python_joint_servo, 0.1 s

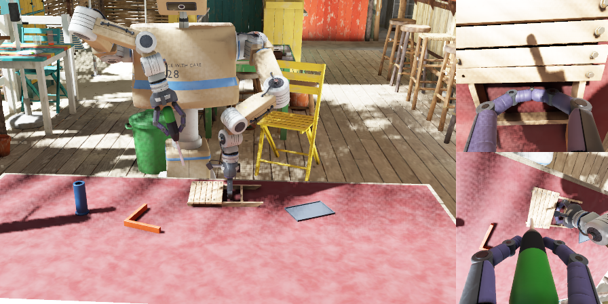R joints 119 15 -111 112 -52 16 101, 351 -66 268, 4 25 -97, 0 97 25, 28, tips 0 -22 145, 0 22 146. L joints 68 11 -101 78 -69 -19 146, 355 133 -1, 0 0 -100, -99 16 0, 0, tips 0 7 129, 0 -6 130. Torso joints 541. Base. Camera 1954 -110 828, -92 14 -37, 14 99 0
right.servo_j([2.081, 0.267, -1.945, 1.961, -0.916, 0.280, 1.760])
right.gripper.move(0.028)
right.move_thumb(0.000, -0.022, 0.145)
right.move_index(0.000, 0.022, 0.146)
left.servo_j([1.187, 0.198, -1.771, 1.360, -1.209, -0.326, 2.551])
left.gripper.move(0.000)
left.move_thumb(0.000, 0.007, 0.129)
left.move_index(0.000, -0.006, 0.130)
torso.move(0.541)
base.move(0.000, 0.000, 0.000)

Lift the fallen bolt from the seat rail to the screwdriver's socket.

right.servo_j([2.083, 0.267, -1.944, 1.962, -0.917, 0.282, 1.761])
right.gripper.move(0.013)
right.move_thumb(0.000, 0.004, 0.134)
right.move_index(0.000, -0.016, 0.125)
left.servo_j([1.211, 0.210, -1.750, 1.407, -1.252, -0.322, 2.588])
left.move_thumb(0.000, 0.004, 0.128)
left.move_index(0.000, -0.001, 0.128)
